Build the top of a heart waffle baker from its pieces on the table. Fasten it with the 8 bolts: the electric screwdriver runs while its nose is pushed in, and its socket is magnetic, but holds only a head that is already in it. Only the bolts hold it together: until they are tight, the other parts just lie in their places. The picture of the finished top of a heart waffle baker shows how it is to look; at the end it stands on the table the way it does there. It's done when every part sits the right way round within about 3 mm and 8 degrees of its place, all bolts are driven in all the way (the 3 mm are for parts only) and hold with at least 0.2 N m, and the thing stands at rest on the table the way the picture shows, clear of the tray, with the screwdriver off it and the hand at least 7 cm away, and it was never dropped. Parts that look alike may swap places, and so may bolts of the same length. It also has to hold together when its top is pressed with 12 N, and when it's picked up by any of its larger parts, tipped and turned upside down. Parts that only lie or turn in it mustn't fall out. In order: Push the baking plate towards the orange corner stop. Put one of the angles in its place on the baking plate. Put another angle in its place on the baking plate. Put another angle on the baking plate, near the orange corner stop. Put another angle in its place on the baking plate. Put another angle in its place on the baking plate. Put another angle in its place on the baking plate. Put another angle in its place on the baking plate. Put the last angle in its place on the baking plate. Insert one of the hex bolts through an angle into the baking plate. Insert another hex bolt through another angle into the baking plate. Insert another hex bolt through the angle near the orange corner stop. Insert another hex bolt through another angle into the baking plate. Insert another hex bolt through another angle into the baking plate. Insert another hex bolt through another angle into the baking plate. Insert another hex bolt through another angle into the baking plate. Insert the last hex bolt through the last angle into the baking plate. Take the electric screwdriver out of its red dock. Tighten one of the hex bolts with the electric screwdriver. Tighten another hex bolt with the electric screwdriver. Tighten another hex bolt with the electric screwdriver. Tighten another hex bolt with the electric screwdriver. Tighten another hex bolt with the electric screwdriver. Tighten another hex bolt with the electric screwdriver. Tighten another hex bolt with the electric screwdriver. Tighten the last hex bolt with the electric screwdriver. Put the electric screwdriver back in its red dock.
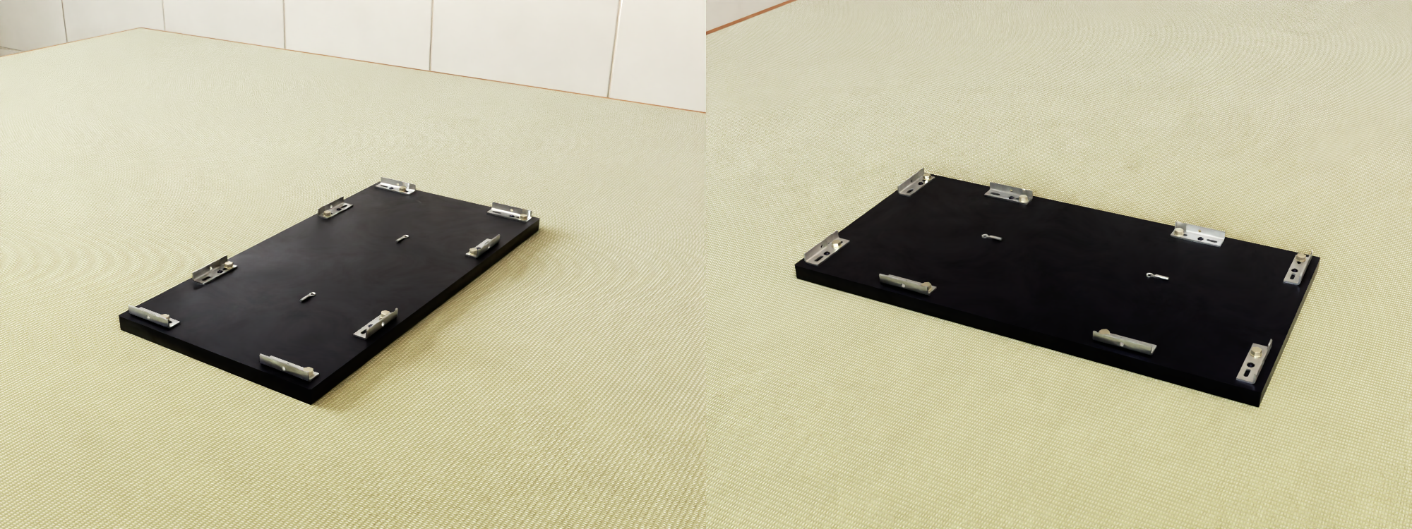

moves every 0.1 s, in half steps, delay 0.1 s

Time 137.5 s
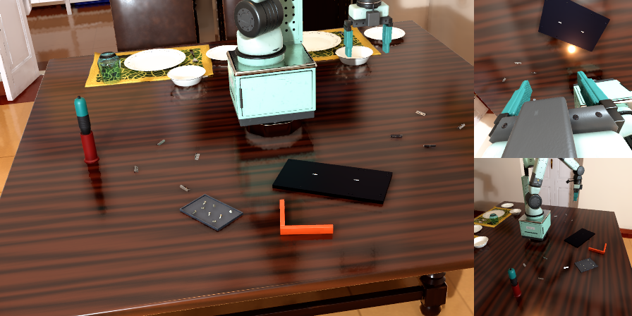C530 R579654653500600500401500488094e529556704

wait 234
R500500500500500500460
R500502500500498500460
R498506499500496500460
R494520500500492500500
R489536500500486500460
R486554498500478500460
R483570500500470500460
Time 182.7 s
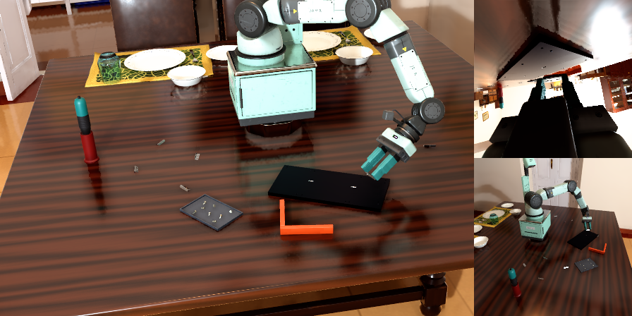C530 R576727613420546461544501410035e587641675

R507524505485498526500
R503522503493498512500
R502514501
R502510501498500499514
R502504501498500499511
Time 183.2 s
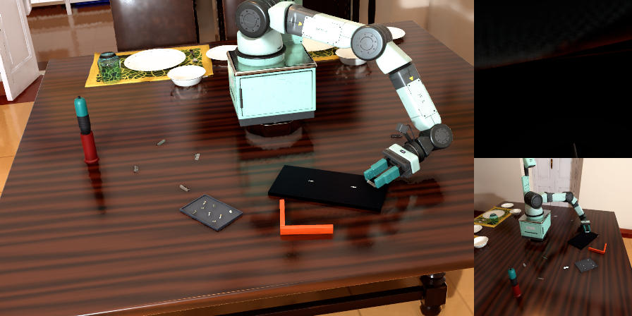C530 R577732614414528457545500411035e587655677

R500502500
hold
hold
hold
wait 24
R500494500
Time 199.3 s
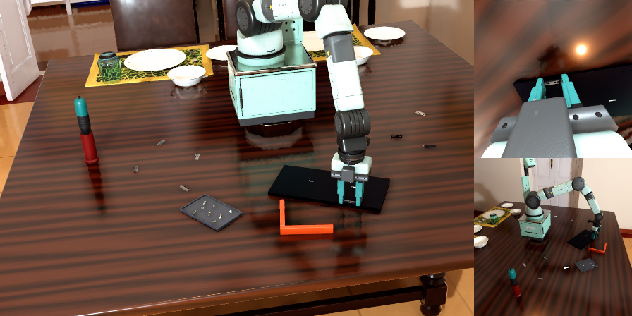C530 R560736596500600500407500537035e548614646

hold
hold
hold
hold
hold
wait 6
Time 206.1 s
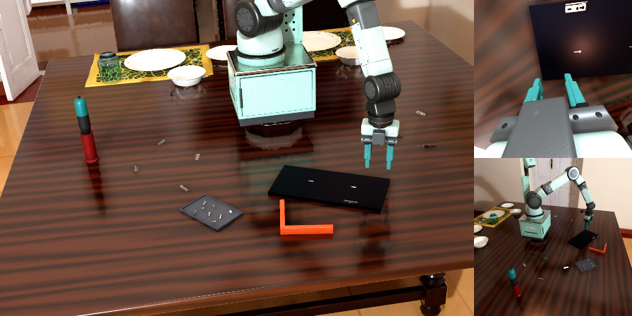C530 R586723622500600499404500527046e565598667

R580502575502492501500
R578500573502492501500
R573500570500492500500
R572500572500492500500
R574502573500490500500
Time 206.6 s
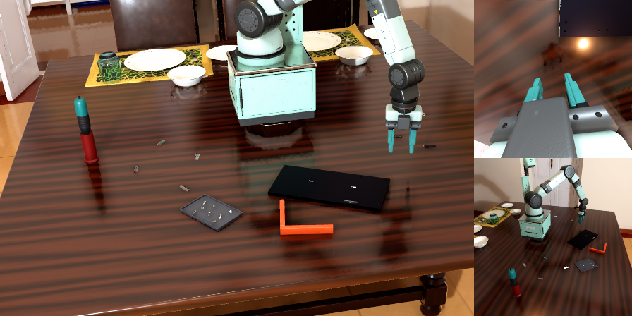C530 R606723642500600500402500520046e577599680

R574502573500490500500
R576506574501492498500
R570514567501492498500
R566528567500492500500
R554538558500494500500
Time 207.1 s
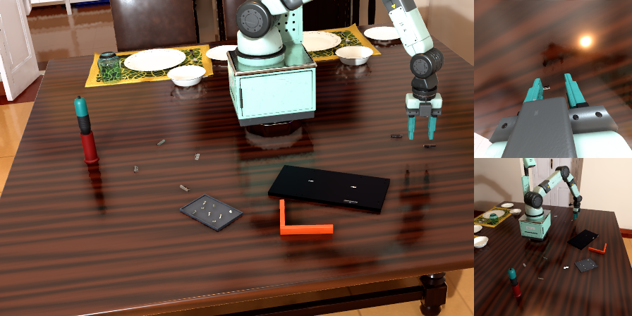C530 R626725661500600500401500512046e586604693

R541540542500496500500
R528538526
R514530512501498498500
R505518504
R500508500
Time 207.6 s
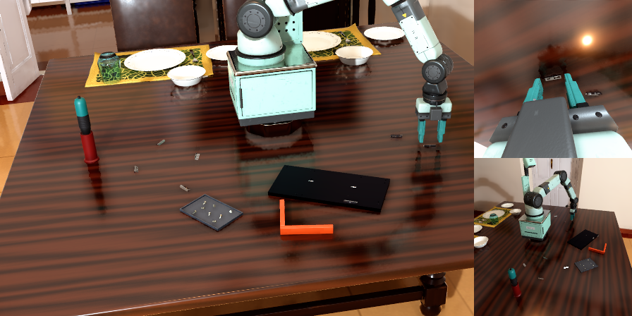C530 R634735669500600500400500509046e591612696

hold
R498500499
hold
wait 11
R500502500
R500504500
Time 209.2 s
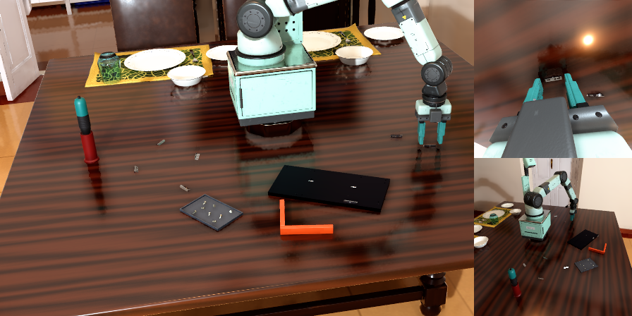C530 R634735669500600500400500509046e591612696

R498508499
R498510499
R500512500
R500512500
R500508500
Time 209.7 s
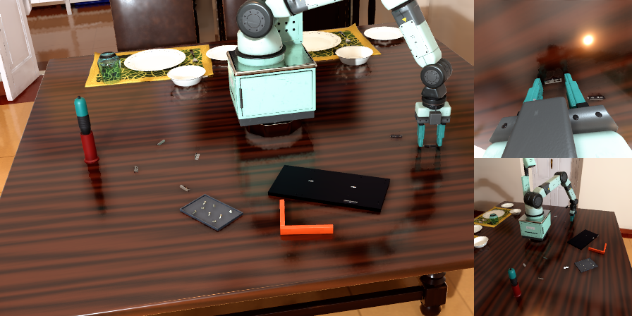C530 R633738669500600500400500509046e592614696

R500504500
hold
R500500500499500502482
hold
hold
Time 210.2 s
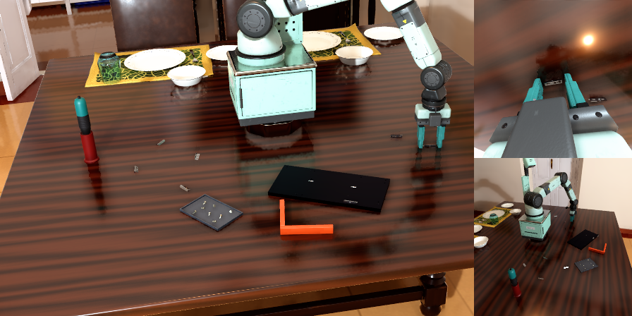C530 R633738669500600500400500509044e592615696

hold
hold
hold
R500500500500500500492
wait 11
R500496500
R500488500
R498470499500498500500
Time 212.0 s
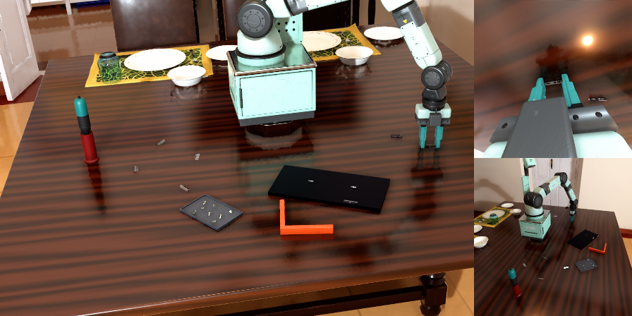C530 R633738669500600500400500509035e592614696

R493448497500494500500
R480436490500482500500
R464440481500464500500
R442456472500446500500
R422480464500428500500
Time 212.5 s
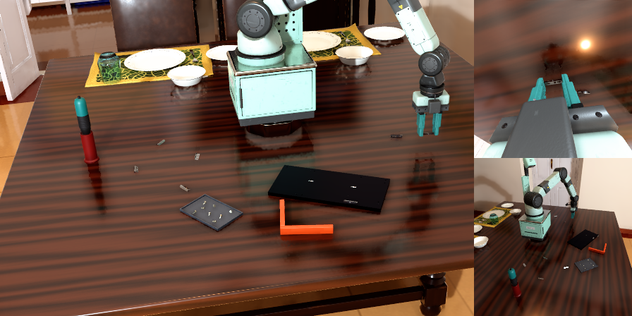C530 R628724666500600500401500490035e584600693

R409496459502416501500
R404500461502412501500
R399498461500410500500
R397500463500408500500
R393502465499410502500
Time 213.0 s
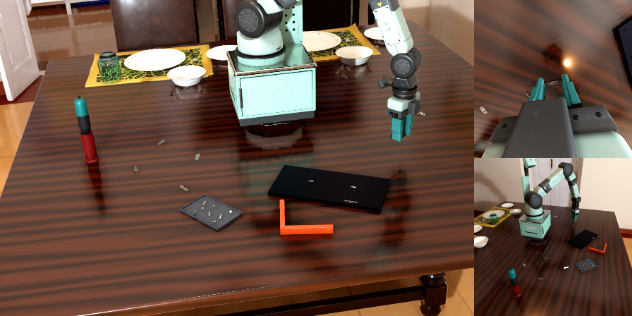C530 R603723656501600500438500422035e567592675

R388500468499410502500
R385498469500408500500
R392498474500410500500
R391500476499408502500
R391498476501408503500
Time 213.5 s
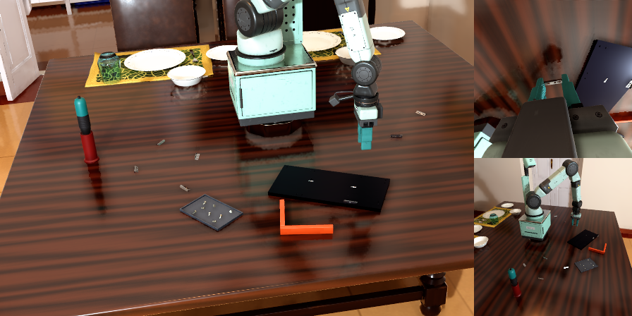C530 R573723648501600500517500401035e546587662

R391498477502410501500
R393504483500410500500
R403514489500418500500
R416524490500430500500
R439532491500448500500
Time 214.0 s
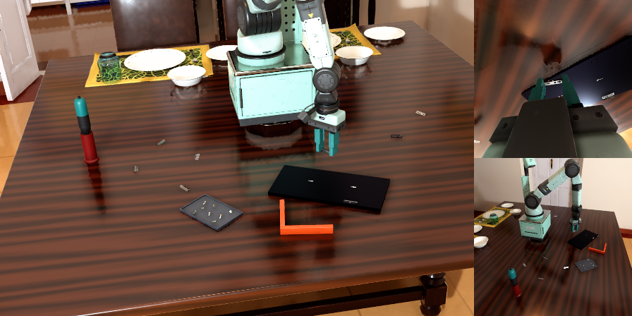C530 R546724643500600500582500443035e526588653

R462534493499468502500
R478528495499484502500
R492518499
R498510499
hold
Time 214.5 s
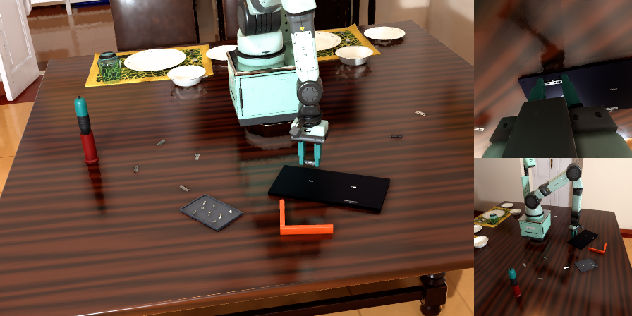C530 R538731642500600500593500462035e529592651

hold
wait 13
R501502498500498500500
R501504498502498501500
R501508498
R501512498
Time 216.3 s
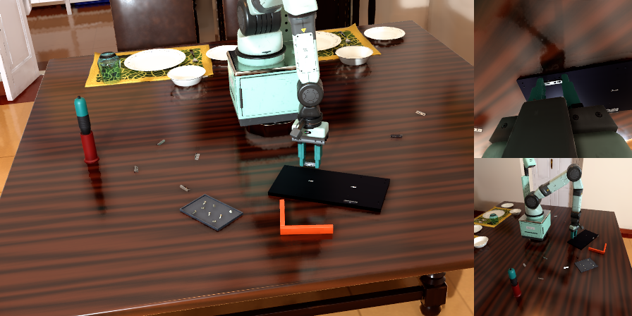C530 R538732641499600501593501463035e528593650

R501514498
R501512498
R501508498
R500506500
R499504502
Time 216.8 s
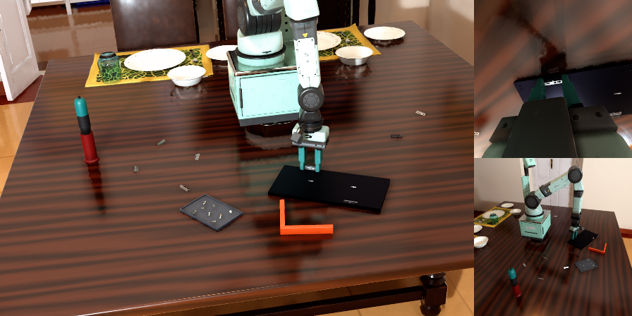C530 R539735641499600501593501463035e531596649

hold
R500502500
hold
hold
hold
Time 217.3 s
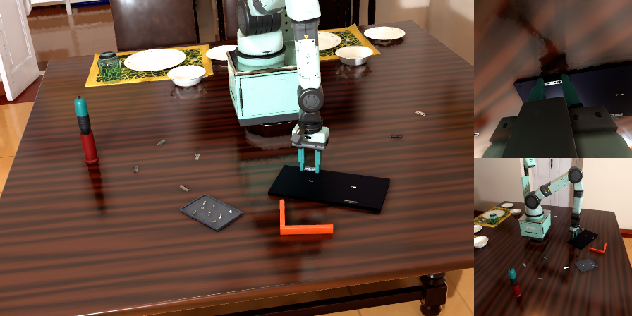C530 R539736641499600501593501463035e531596649

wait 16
R500500500499500502514
R500500500499500502509
hold
hold
hold
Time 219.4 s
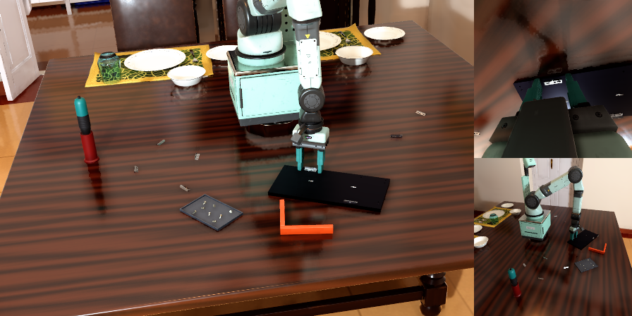C530 R539736641499600501593502463044e532596649

hold
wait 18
R500492500
R498480499500500500505
R491460496501502498500
R478444491501508498500
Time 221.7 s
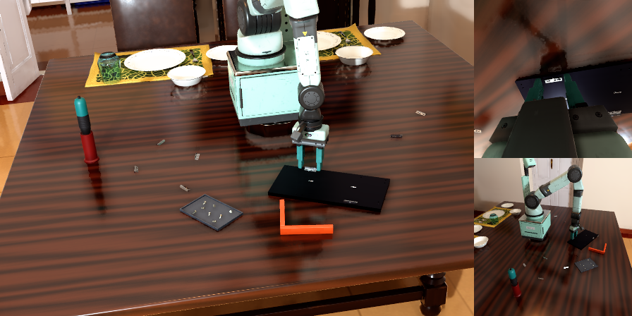C530 R538731641499600501593501462049e526593650

R454446486500516500497
R434464482500522500500
R412484484501530498500
R399498487501534498500
R389500496503536499500
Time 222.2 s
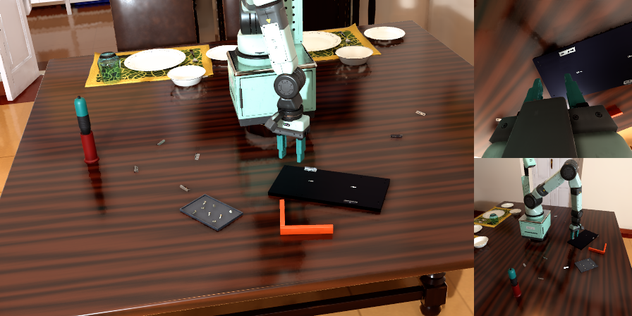C530 R519723637500600501582501442046e502586653

R389498503502536501500
R385496512500538500500
R391496519501536498500
R393498526501536498500
R395502531500536500500
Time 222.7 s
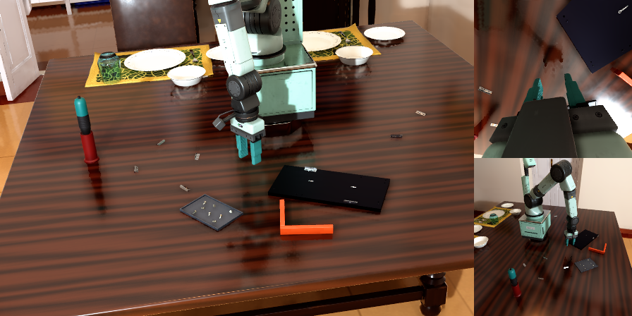C530 R489722640502600502558500419046e478585660

R398502539500536500500
R398502543500536500500
R402502545501536498500
R402502551501538498500
R408500558500538500500
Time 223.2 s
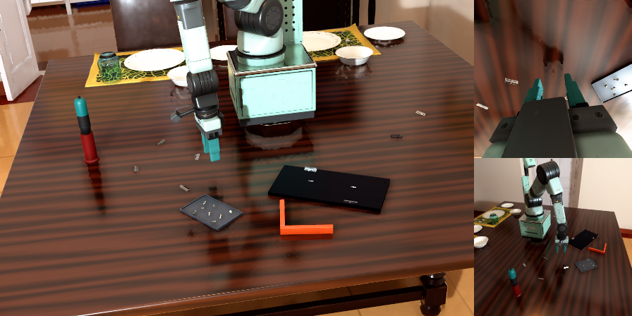C530 R463723651504600501528500404046e459586674

R414500564500536500500
R418500570501536498500
R418500575501536498500
R420500580500538500500
R423500583500536500500
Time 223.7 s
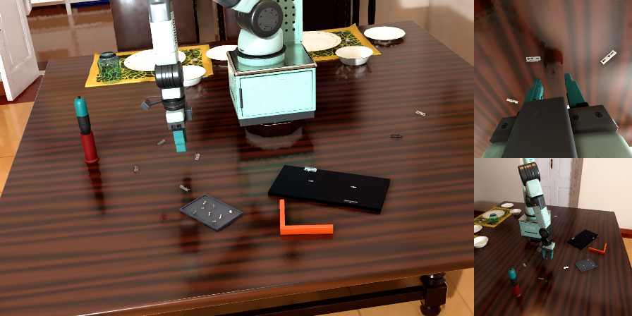C530 R440723670505600500494500400046e444586694

R432502587500536500500
R439506592500536500500
R447514593498536499500
R453522595498536499500
R466532583500530500500
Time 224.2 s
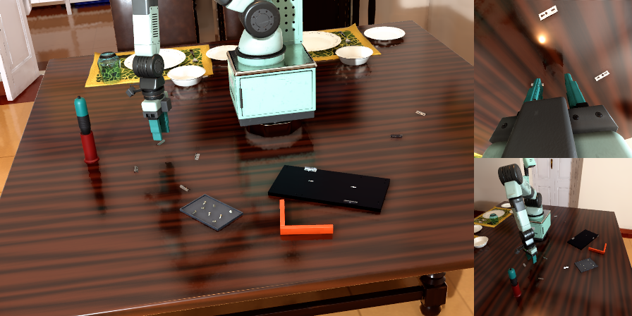C530 R425726694505600497462499408046e436589716

R479540569501524498500
R488538545500516500500
R493534527500510500500
R498522510
R499512502
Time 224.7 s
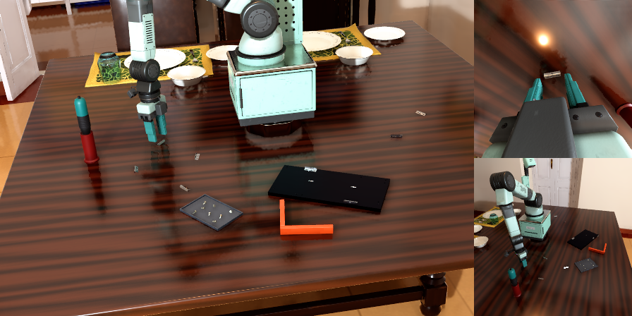C530 R421735705506600496449500414046e430597721

R500504500
hold
hold
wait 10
R498502499
R498504499
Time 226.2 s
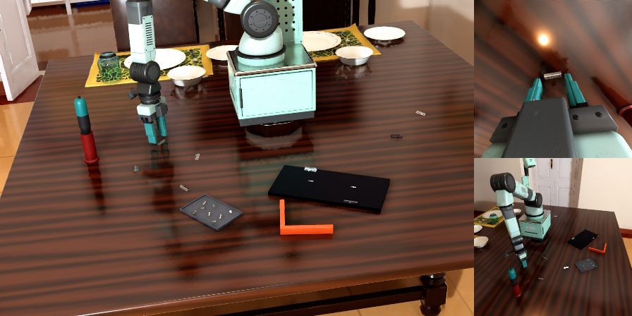C530 R421735705505600497450500414046e430597721

R500508500
R500512500
R500512500
R500510500
R500506500
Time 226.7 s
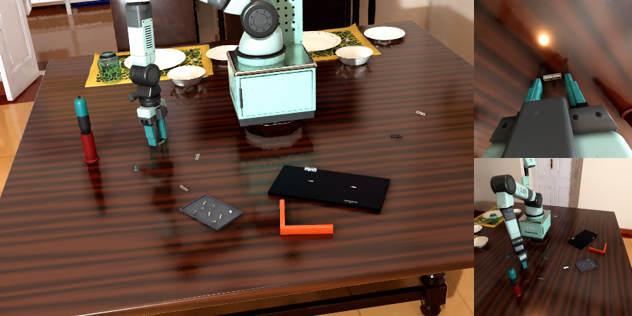C530 R421738705505600497450500414046e429599719

hold
hold
R500500500500500500481
hold
hold
hold
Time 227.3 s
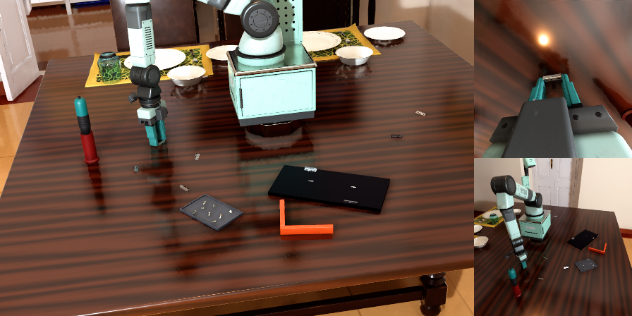C530 R421738705505600497450500414035e429600719

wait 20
R500496500
R501490498
R502472494
R506448485500498500500
R510436470500494500500
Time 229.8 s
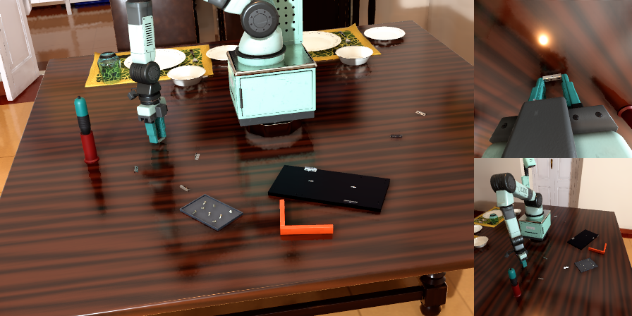C530 R422732704505600497450500413035e432594721

R518440449500490500500
R528458430500486500500
R540480412500484500500
R547496405500482500500
R553500407500480500500
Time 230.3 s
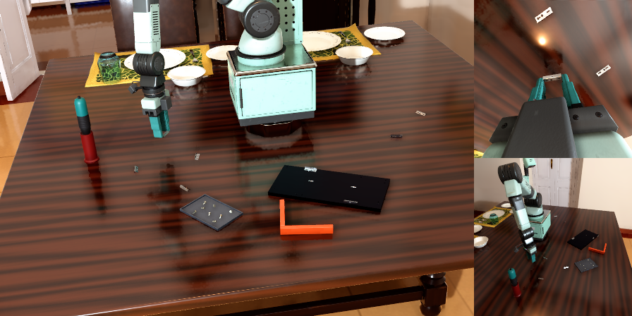C530 R430723685505600498462500408035e439587708

R559498407500478500500
R563498409501480498500
R569498409499480497500
R573500415498480499500
R580502420500480500500
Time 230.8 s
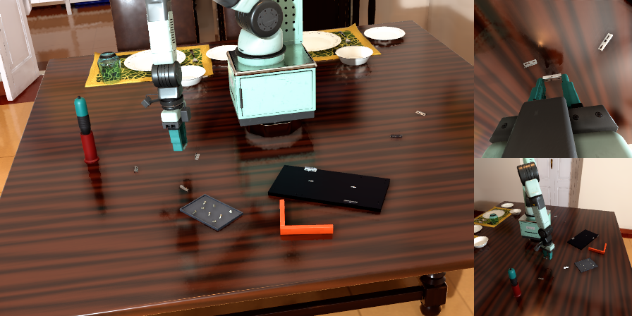C530 R448723661506600498480500402035e448586686

R583504423500480500500
R586506427500480500500
R588504432498480499500
R593500436498478499500
R598500440500478500500
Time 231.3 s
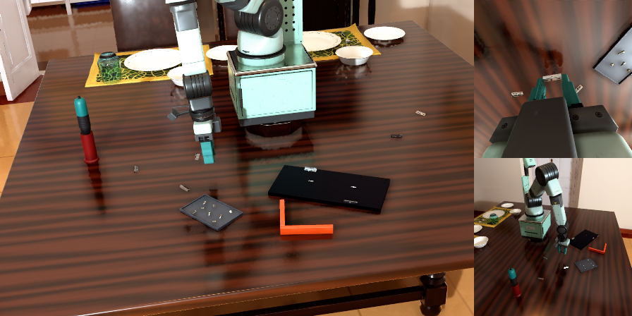C530 R471723642506600499499499400035e464587668

R599500447500480500500
R603498453500480500500
R604496460500480500500
R609496464500480500500
R611498471500480500500
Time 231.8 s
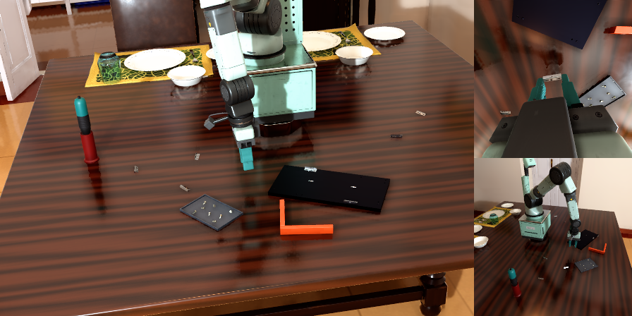C530 R499723630506600501518500402035e483588656

R611498476499478502500
R606498483496480509500
R603498490491482522500e652492488
R595498495488482534500e670494502
R579500502485486542500e675504517
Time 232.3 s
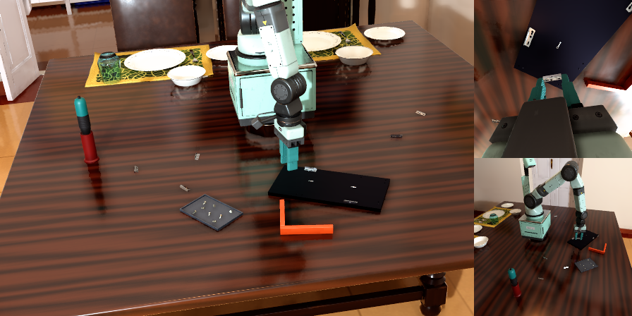C530 R527723626491600496535500406035e516588652

R563502504481490546500e663516525
R557502504478490549500e640530526
R554506505474490559500
R552512506466492573500
R541516506461494579500
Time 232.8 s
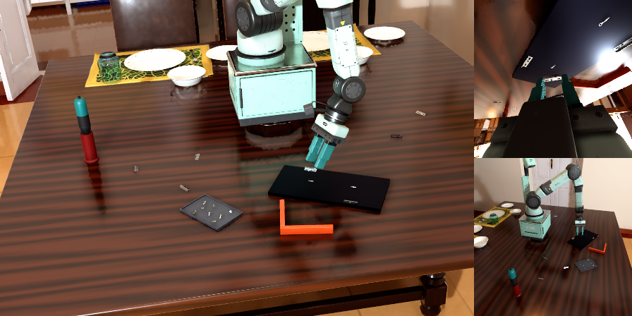C530 R542724628445579474544500410035e558600660

R526518506459496580500
R514522508465498570500
R506524507475500552500
R502526505484500534500
R499522502491500516500
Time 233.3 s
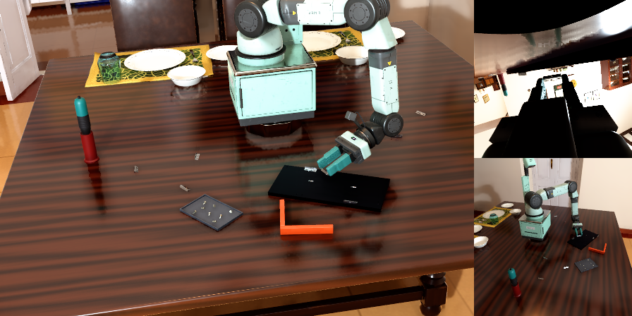C530 R546730629415530457545500411035e583633670

R498516499
R498510499500500500514
R500504500502500501511
R500502500
hold
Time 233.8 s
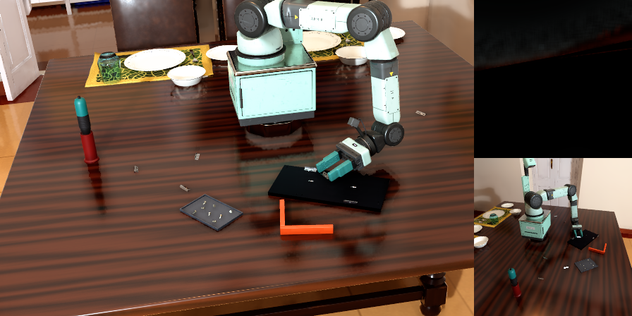C530 R546732629414527456545500411049e584637671

hold
hold
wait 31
R500496500
R500490500501500498500
R500488500504500491500
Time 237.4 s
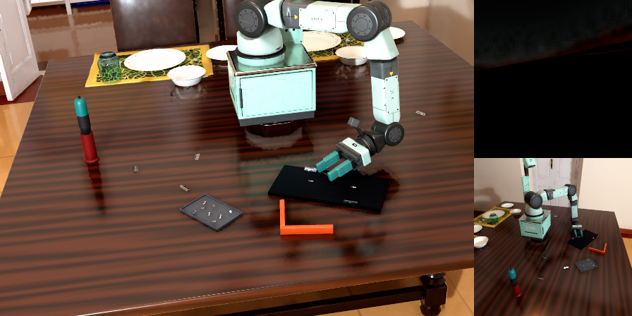C530 R546731629414528457545500411046e584636671

R500492500508500480500
R498496499519502463500
R500500500530502441500
R500502500534510425500
R501502503537522414500
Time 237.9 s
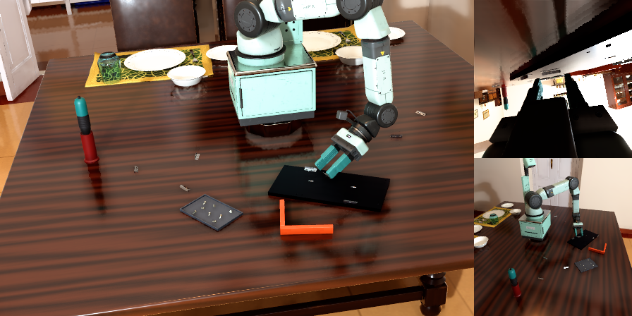C530 R546731629433567468543500410046e570612662

R501500503532538409500
R504498501522556414500
R503498499512574423500
R503498499501586438500
R504498500495592459500
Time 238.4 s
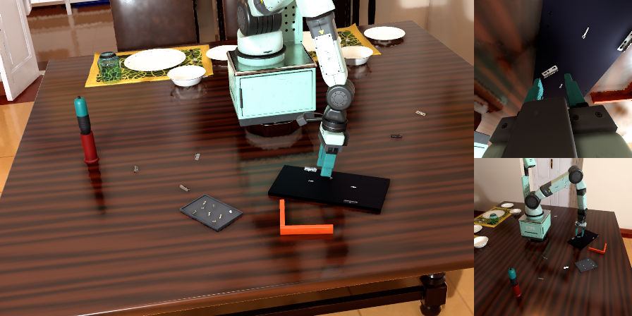C530 R547730629490600500489499401046e530596649

R506500500496598479500
R504502500499596493500
R504502501501594498500
R501500503500594500500
R504500501500594500500
